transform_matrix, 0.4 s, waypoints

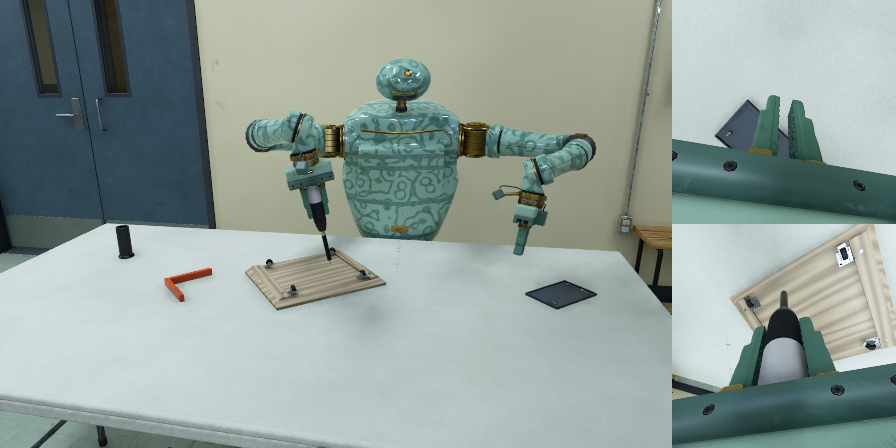R 611 -218 222, -5 19 -98, 26 -95 -19, 31. L 525 298 93, 14 -18 -97, -88 42 -20, 11. Base. Camera 1825 -62 578, -95 -9 -30, -9 100 -2
right matrix: 0.964 0.262 -0.047 0.611 0.266 -0.946 0.188 -0.218 0.005 -0.193 -0.981 0.222; gripper: 0.031
left matrix: -0.449 -0.883 0.137 0.525 -0.887 0.424 -0.182 0.298 0.103 -0.203 -0.974 0.093; gripper: 0.011
base: 0.000 0.000 0.000

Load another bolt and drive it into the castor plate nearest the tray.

right matrix: 0.964 0.266 -0.002 0.641 0.266 -0.964 0.026 -0.277 0.005 -0.026 -1.000 0.201; gripper: 0.000
left matrix: -0.703 -0.711 0.000 0.547 -0.710 0.703 0.031 0.393 -0.022 0.022 -1.000 0.069
